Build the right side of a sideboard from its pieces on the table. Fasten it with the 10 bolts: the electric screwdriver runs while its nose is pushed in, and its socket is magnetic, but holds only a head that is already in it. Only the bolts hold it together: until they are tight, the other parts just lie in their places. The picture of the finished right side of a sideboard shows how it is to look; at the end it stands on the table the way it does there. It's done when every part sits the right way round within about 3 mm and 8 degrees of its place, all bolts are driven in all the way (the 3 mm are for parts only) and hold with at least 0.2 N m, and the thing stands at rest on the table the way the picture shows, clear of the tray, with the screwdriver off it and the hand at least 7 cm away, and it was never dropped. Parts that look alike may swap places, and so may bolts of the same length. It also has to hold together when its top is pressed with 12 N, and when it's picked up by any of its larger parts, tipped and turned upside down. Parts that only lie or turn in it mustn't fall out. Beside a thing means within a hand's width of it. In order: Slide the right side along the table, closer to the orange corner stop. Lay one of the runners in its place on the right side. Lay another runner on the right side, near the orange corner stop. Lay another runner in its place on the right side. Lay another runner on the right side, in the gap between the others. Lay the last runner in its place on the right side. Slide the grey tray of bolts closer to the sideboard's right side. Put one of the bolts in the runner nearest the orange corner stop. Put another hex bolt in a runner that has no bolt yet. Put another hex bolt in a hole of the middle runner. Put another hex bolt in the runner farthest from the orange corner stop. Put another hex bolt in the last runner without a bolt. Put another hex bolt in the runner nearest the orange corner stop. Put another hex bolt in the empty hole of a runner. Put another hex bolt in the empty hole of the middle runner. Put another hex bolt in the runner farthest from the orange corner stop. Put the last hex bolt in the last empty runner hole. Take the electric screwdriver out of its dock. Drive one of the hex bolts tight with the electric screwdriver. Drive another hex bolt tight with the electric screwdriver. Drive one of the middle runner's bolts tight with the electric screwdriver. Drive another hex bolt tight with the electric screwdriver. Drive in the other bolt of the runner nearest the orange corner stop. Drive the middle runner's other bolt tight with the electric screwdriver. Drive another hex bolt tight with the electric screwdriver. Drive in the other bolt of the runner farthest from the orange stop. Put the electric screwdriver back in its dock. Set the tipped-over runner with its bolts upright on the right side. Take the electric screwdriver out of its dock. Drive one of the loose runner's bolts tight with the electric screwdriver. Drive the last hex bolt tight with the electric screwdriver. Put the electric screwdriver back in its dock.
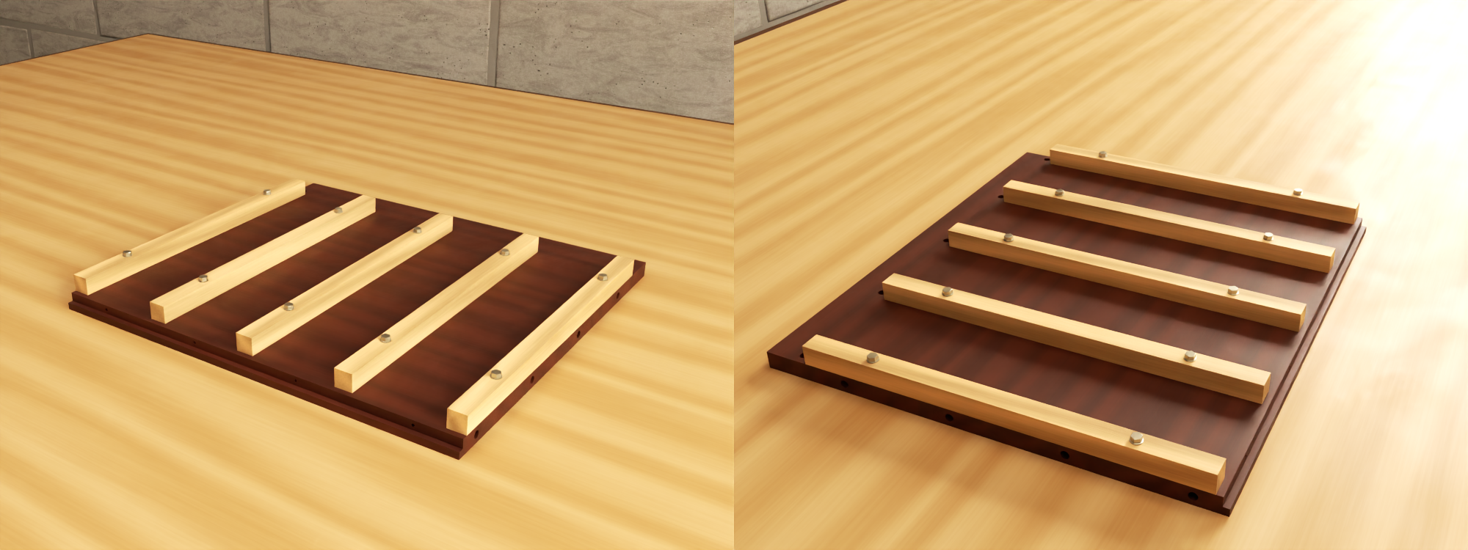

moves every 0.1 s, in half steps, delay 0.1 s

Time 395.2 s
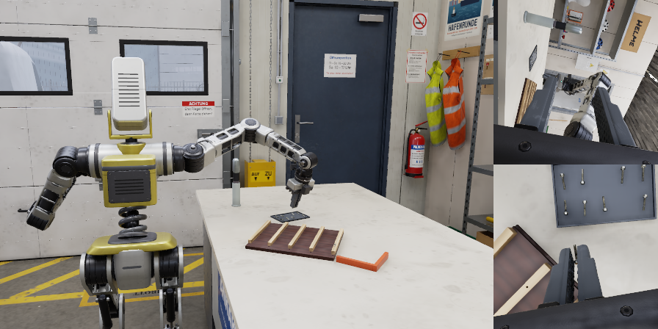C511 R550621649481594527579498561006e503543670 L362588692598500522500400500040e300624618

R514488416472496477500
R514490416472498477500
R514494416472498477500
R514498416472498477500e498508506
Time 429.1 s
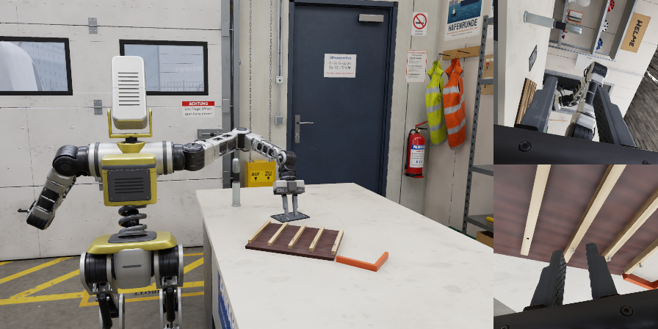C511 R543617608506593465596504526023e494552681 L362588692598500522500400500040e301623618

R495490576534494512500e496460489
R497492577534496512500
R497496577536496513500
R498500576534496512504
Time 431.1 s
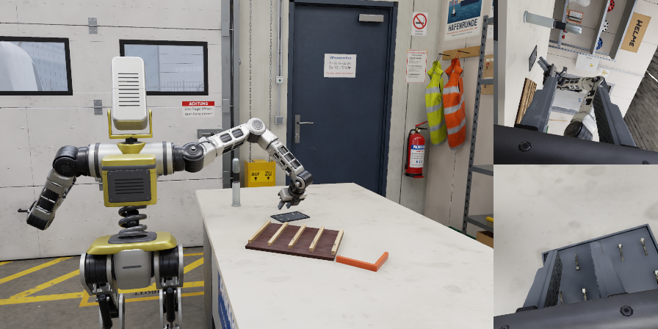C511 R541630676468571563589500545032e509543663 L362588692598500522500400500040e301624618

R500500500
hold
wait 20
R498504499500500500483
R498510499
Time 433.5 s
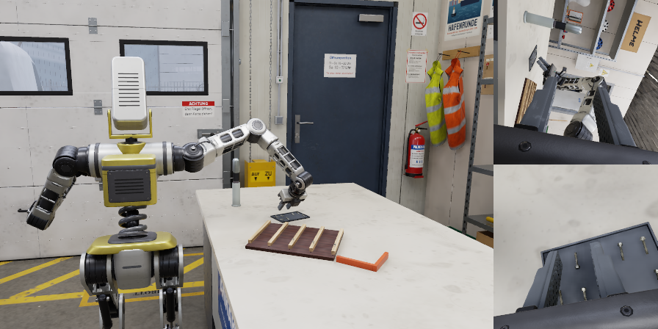C511 R541630676469571563590500545032e509543663 L362588692598500522500400500040e301624618

R498520499
R497526497
R496528499500502500500
R497524500
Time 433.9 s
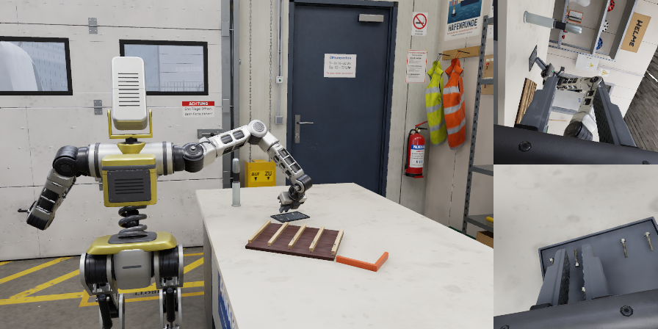C511 R540634676469571563590500545015e510545662 L362588692598500522500400500040e301624618

R498518499
R498512499
R500506500
hold
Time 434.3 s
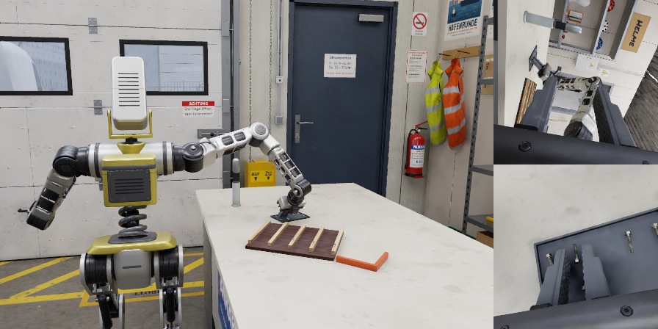C511 R540638676469571564590500544015e512547661 L362588692598500522500400500040e301624618

hold
R500504500500500500485
hold
hold
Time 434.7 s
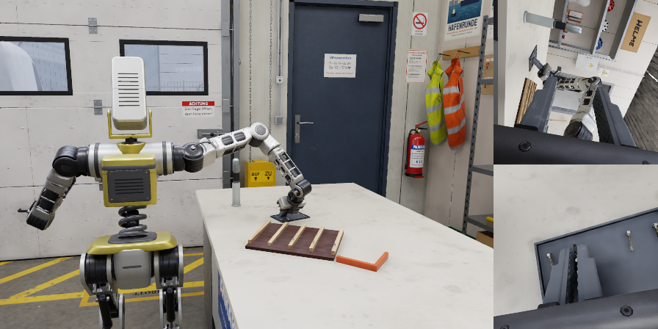C511 R540638675469571564590500544006e512547660 L362588692598500522500400500040e301624618

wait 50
R500500503
R500494503
R500484500
R498472496499500502500
R496466492494502501500
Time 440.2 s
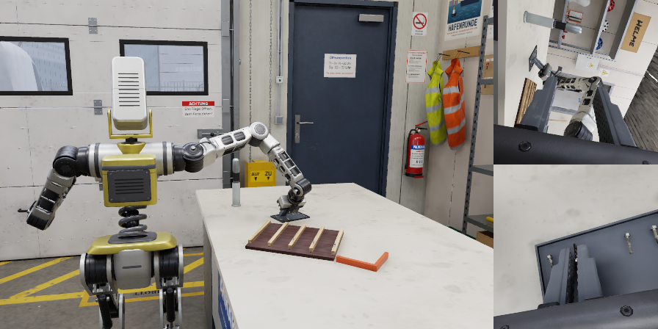C511 R540637676469571564590500544006e511546661 L362588692598500522500400500040e301624618

R493462484488504498500
R486462470483508499500
R483468458476510498500
R480474448470512499500
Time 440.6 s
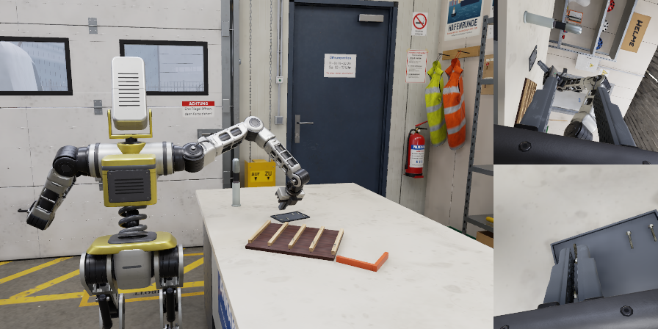C511 R538628672472576558592503540006e505540666 L362588692598500522500400500040e301624618

R479476444467514499500e459478528
R477478443466514498500
R477478443466512498500
R477480443466512498500
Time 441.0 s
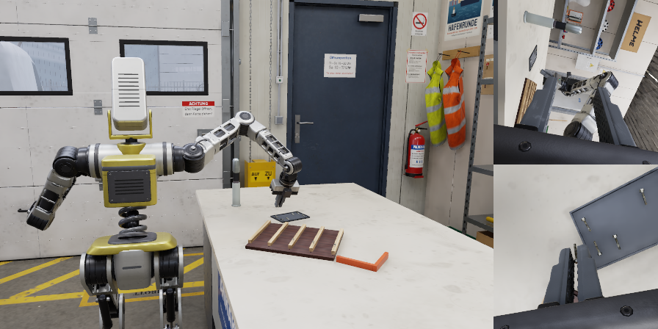C511 R534623659479589541595510529006e496536673 L362588692598500522500400500040e300624618

R475484441466514498500
R477486440466514498500
R478488441467512499500
R477490440467512499500
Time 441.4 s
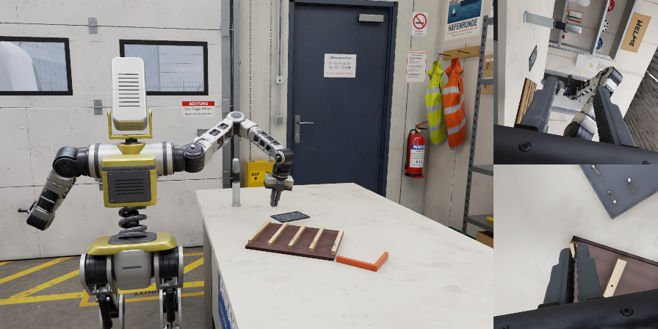C511 R529619648483596521598514517006e488537680 L362588692598500522500400500040e300624618

R475492441466514498500
R475494441467514496500
R475498441467514496500
R475502441466514498500e485530519
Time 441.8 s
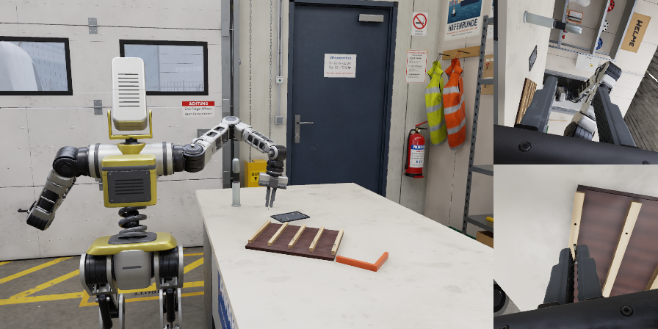C511 R523617633486599495599514501006e482542686 L362588692598500522500400500040e300624618

R475504441466514498500
R475504441467512499500
R475506441467512499500
R475508441466514498500
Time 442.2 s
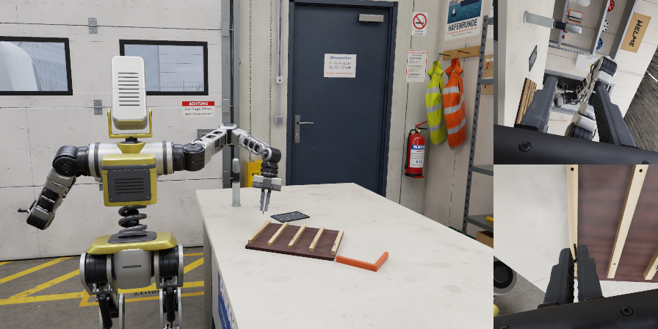C511 R517617620485595471599511488006e480550690 L362588692598500522500400500040e301624618

R473510442466514498500
R474512446468512498500
R478518454474512497500
R485524465478510498500
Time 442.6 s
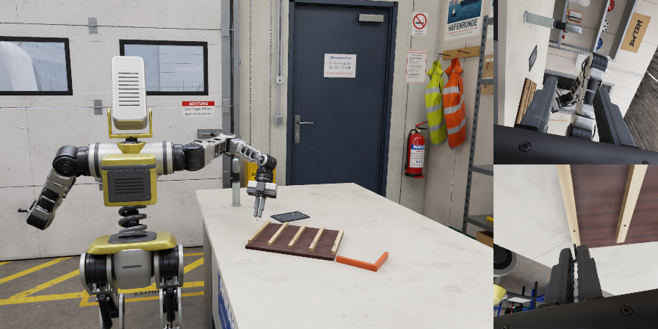C511 R511620607483585450597505475006e478561692 L362588692598500522500400500040e301624618

R489528476486506499500
R494528488493502499500
R498522496
R500514500
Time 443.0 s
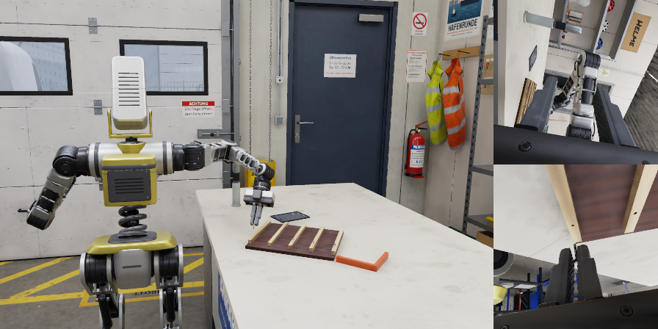C511 R509625601481578441595501470006e478568692 L362588692598500522500400500040e301624618

R500506500500500500500
hold
hold
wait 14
R500504500
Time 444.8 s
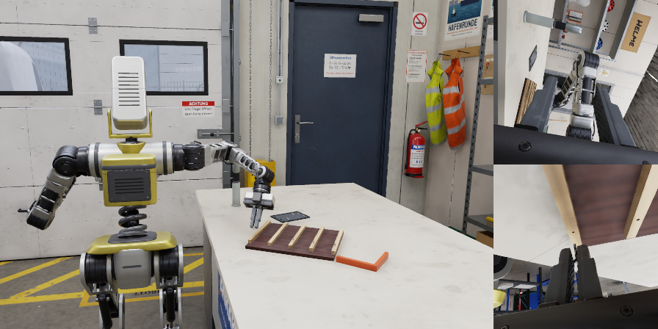C511 R509627601481578441595501470006e479569691 L362588692598500522500400500040e301624618

R500508500
R500510500
R500510500
R500510500
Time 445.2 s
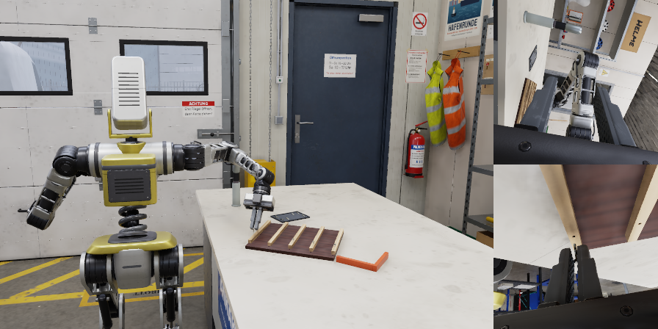C511 R509629601481578441595501470006e479569691 L362588692598500522500400500040e301624618

R502508501
R502506501
R500504500
R500504500
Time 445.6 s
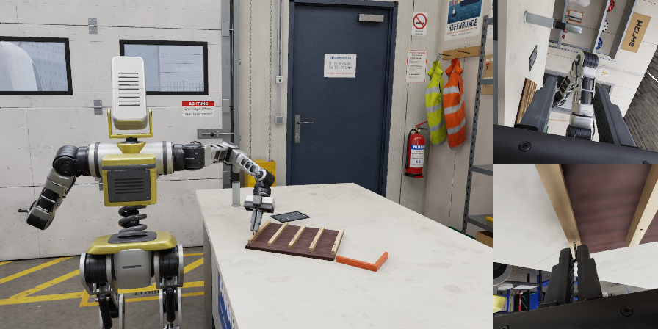C511 R509631601481578441595501470006e479570691 L362588692598500522500400500040e301624618

R500504500
hold
R500502500
R500504500
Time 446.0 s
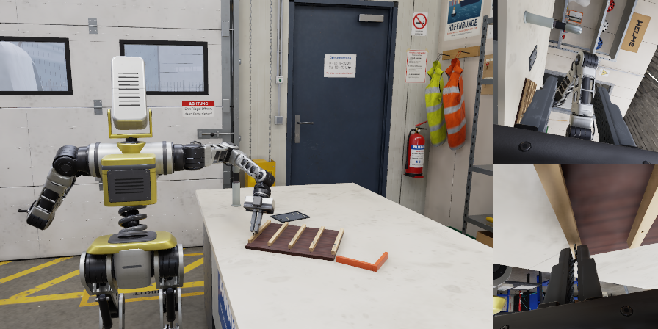C511 R509631601481578441595501470006e479570691 L362588692598500522500400500040e301624618

R500504500
R500502500
R500502500
R500502500
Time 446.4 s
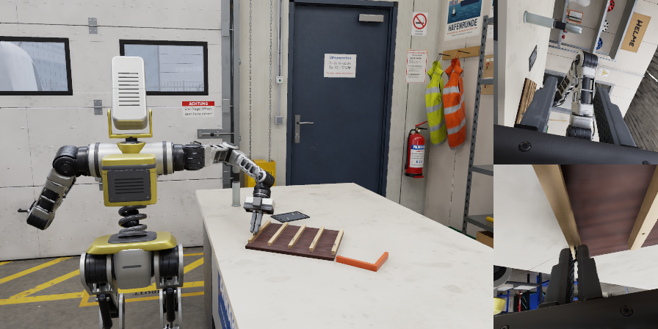C511 R509632601481578441595501470006e479570691 L362588692598500522500400500040e301624618

R500502500
hold
hold
hold
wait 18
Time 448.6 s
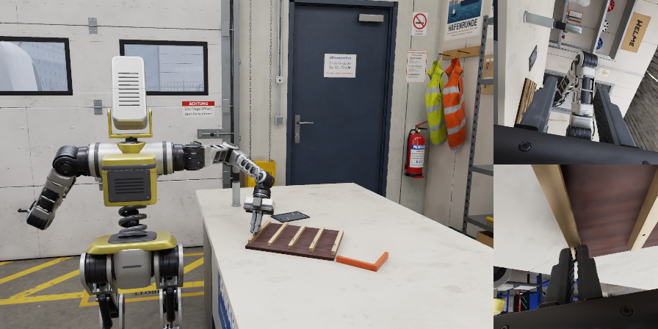C511 R509632601481578441595501470006e479570691 L362588692598500522500400500040e301624618

hold
R500500500500500500514
R500500500500500500507
hold
hold
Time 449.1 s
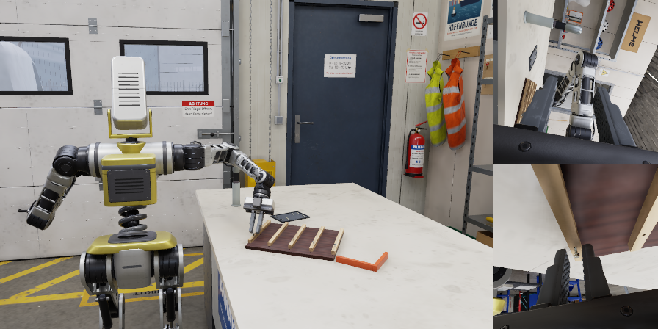C511 R509632601481578441595501470015e479570691 L362588692598500522500400500040e301624618

hold
R500496500
R500490500
R500480503e499486502
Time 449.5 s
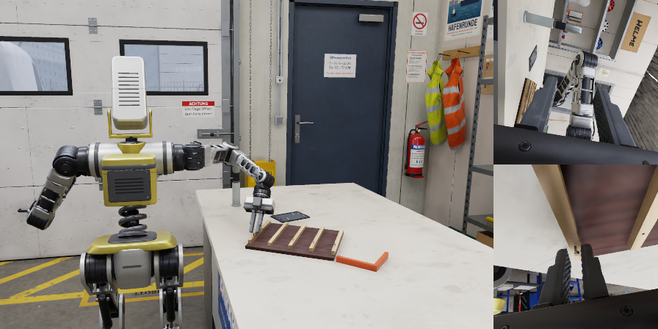C511 R509632601481578441595501470013e479570691 L362588692598500522500400500040e301624618

R500470503
R502460507504498501500
R507458511510496500500
R512464520516494503500
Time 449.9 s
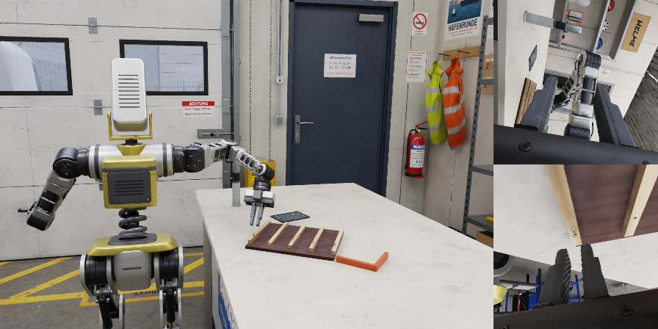C511 R509624602482580443596502471013e478567692 L362588692598500522500400500040e300625619

R516470531522490502507
R523476539526488503500
R526482544530486504500
R526486544532486502500
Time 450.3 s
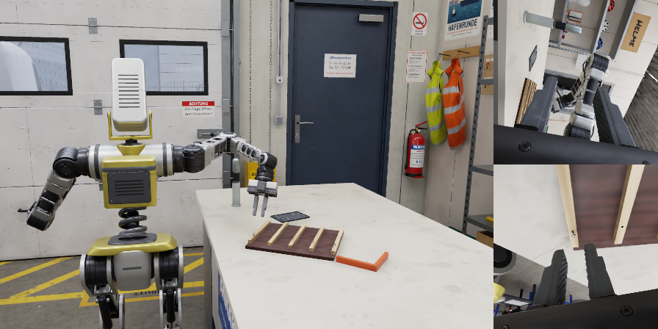C511 R514618610484588456598508480020e479558691 L362588692598500522500400500040e300625619

R523488545532486502500
R523488547530486504500
R525490546530488504504
R525492546533488504500
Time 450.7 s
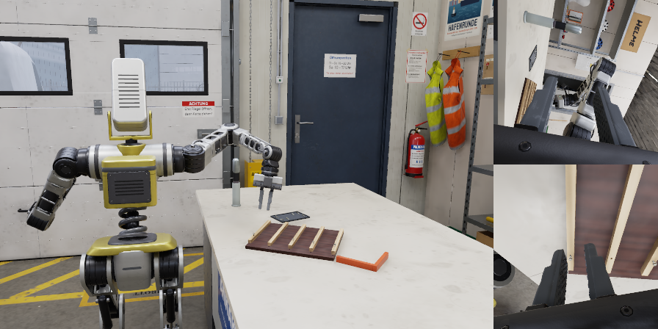C511 R519615620485596477599513493021e482549688 L362588692598500522500400500040e300625619

R523494547533486504500
R523498547532486502500
R523500547532486502500e523464475
R522502546533486504500
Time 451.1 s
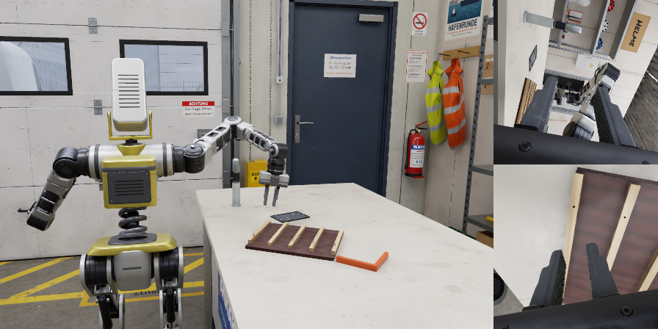C511 R524614631484599500599516507024e486541683 L362588692598500522500400500040e300625619

R521504548533486504504
R521506548532486502500
R521508548532486502500
R522512546532488502500
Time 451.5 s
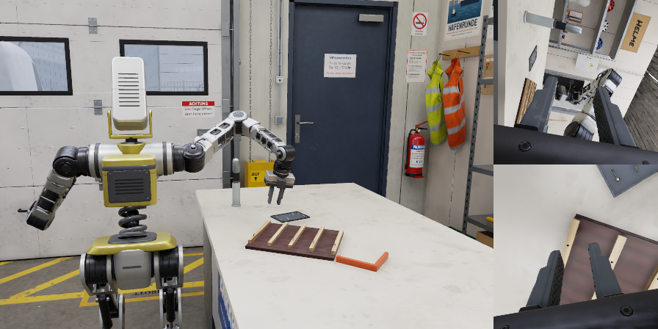C511 R529615640481596519597515520028e492535677 L362588692598500522500400500040e300624618

R522512546532488502500
R522514546532486502500
R521516548533486504504
R520518545532486502500
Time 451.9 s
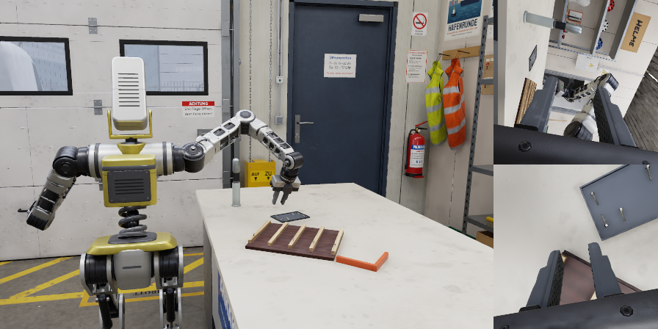C511 R534618652475587542593510535028e499535670 L362588692598500522500400500040e300624618

R522518543532486502500
R518522538527488504500
R515530533523492503500
R511532524517494501500
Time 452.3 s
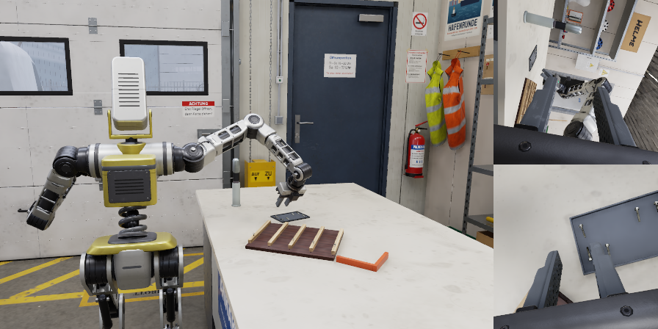C511 R538623661468575558589503546032e507538662 L362588692598500522500400500040e300624618

R507532513510496500500
R503528505506498499500
R502520501
R500510500
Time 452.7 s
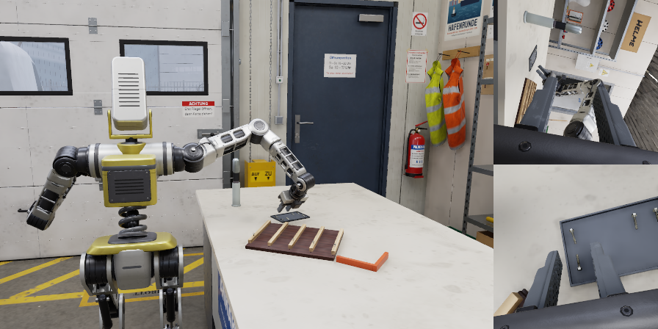C511 R540629664466570562588500548032e512543658 L362588692598500522500400500040e300624618

hold
hold
R500500500
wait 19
R500504500500500500487
R500510500
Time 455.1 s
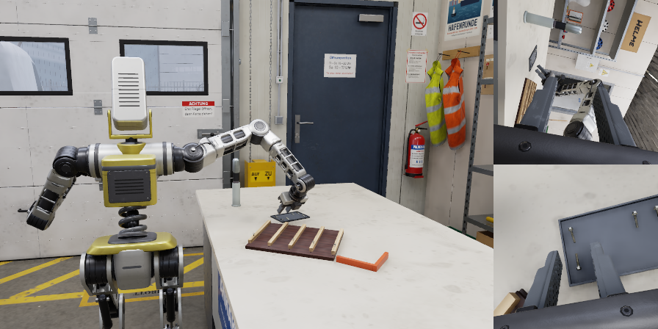C511 R540630664466570562588500548032e512544658 L362588692598500522500400500040e300624618

R500518500500498500500
R500522500498496499500
R500522500
R500520500500498500500
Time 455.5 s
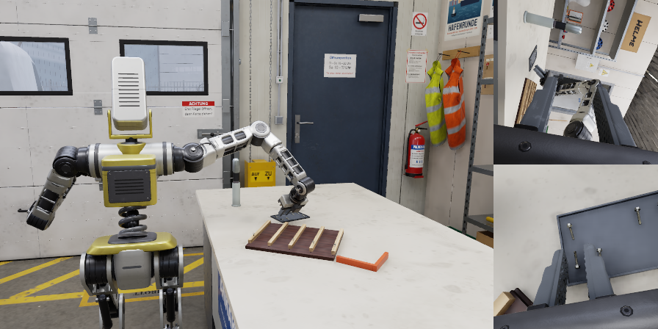C511 R540633664465570562587500549019e513546657 L362588692598500522500400500040e300624618

R500516500
R500510500
hold
hold
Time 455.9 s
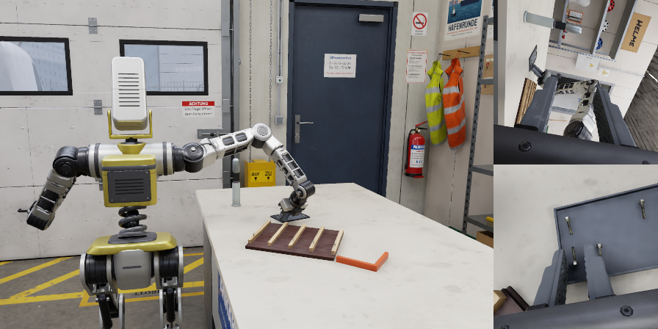C511 R540637664465571561586500550019e515548656 L362588692598500522500400500040e300624618

R500500500500500500496
hold
R500500500500500500497
hold
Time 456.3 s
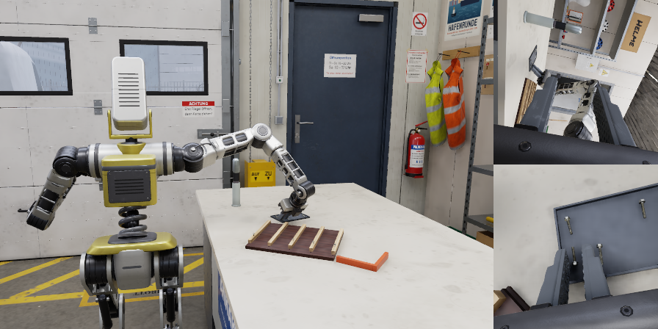C511 R540637664465571561586500550015e515548656 L362588692598500522500400500040e300624618

R500500500500500500497
hold
hold
R500502500
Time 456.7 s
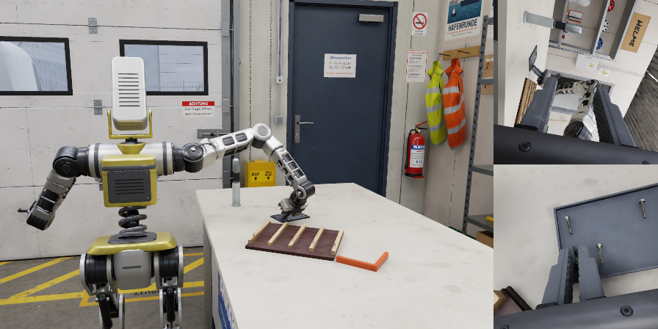C511 R540637664465571561586500550008e515548656 L362588692598500522500400500040e300624618

R500506500
R500506500
R500506500
hold
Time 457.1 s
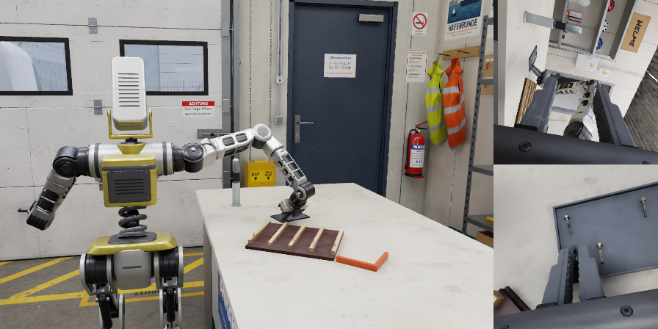C511 R540638664464571561586500550008e515548655 L362588692598500522500400500040e300624618

hold
R500504500500500500492
hold
hold
hold
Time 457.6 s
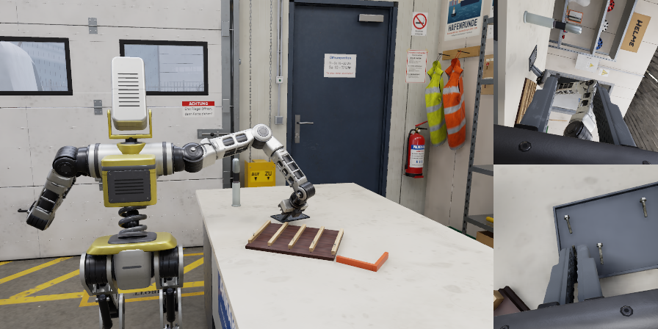C511 R540638664464570561586500550006e515548655 L362588692598500522500400500040e300624618

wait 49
R500500500
R500494500
R500484500
R500472497497500500500
R498462493493502502500
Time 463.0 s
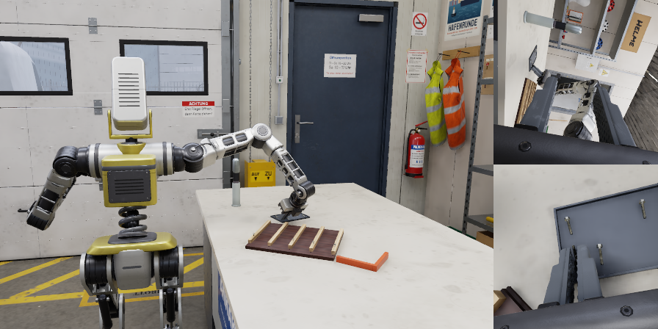C511 R540636664465571561586500550006e514547656 L362588692598500522500400500040e300624618

R497458485487506503500
R496458476483508502500e476470520
R495458468476508504500
R493460461471510504500
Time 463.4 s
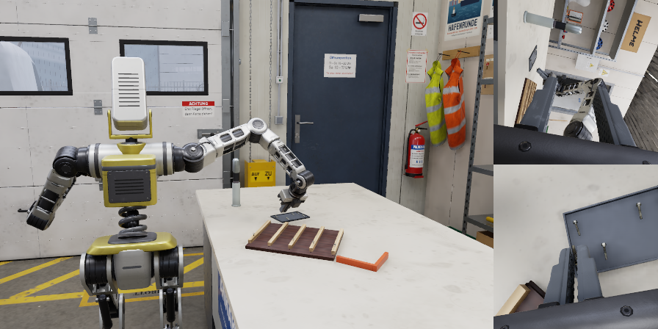C511 R539629661466575557588504547006e510542660 L362588692598500522500400500040e300624618

R494462457468512502500
R493464455468514502500
R491466454468514502500
R491468451468512502500
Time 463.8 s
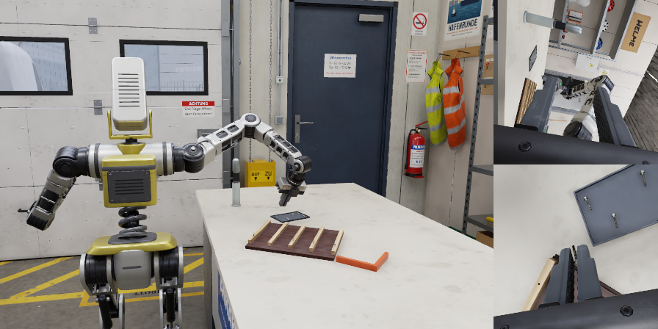C511 R538619651469586540592517535006e503538667 L362588692598500522500400500040e300624618

R491470451467512499500
R493474451467514499500
R492478450467514499500
R492484447467514496500e485508519
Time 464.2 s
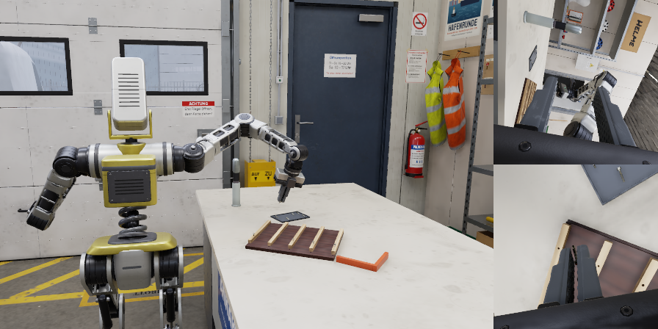C511 R536612640472594520595524520006e498538673 L362588692598500522500400500040e300624618

R490488448468514495500
R490492448468514495500
R492496447468512495500
R492502447468512495500
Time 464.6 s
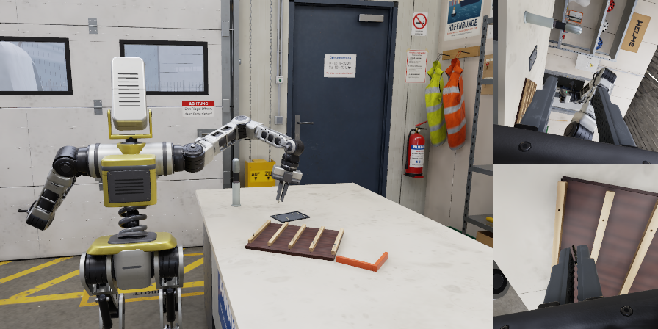C511 R533609628476597499597524503006e495541677 L362588692598500522500400500040e300624618

R492508447467514494500
R490512448468514492500
R489516447469512490500
R489518447468512489500
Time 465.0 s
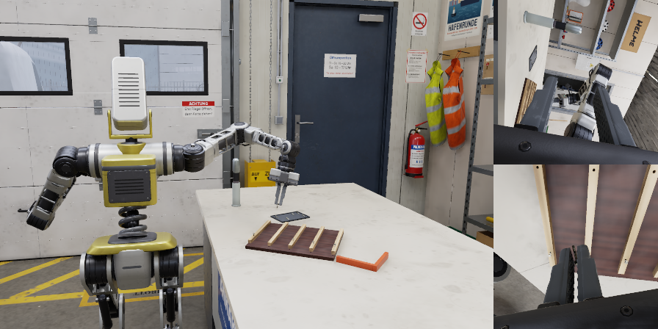C511 R531610617480595477598518488006e493548681 L362588692598500522500400500040e300624618

R489522450468512489500
R491524451468510489500
R491526451469510488500e491536511
R490530456472510487500
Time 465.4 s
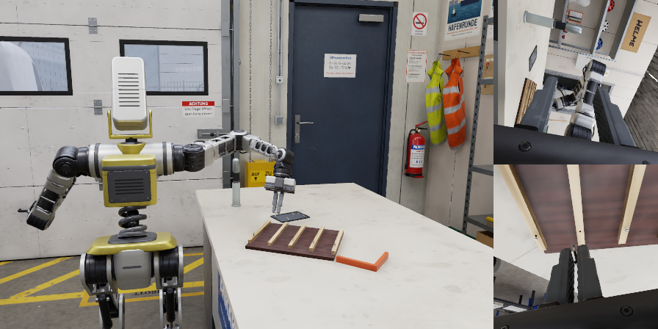C511 R529615605484588456597505476006e492557684 L362588692598500522500400500040e300624618

R490534461475508490500
R493534471481504492500
R495534481488502493500
R498530490493502497500
